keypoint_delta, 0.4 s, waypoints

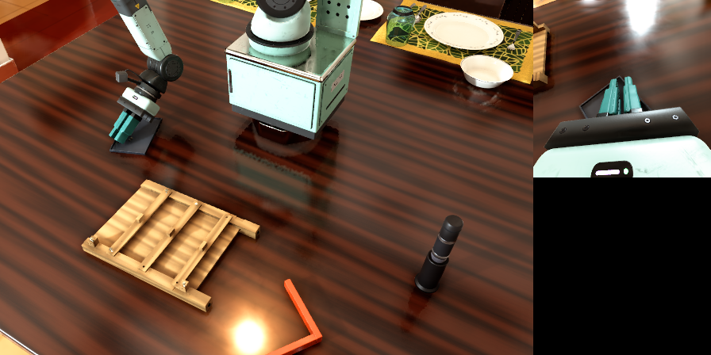R -386 787 928, -54 56 -63, -76 0 64, 12. Camera 813, 0 71 70, 100 0 0

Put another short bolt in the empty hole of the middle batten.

R517503482468501524478501533
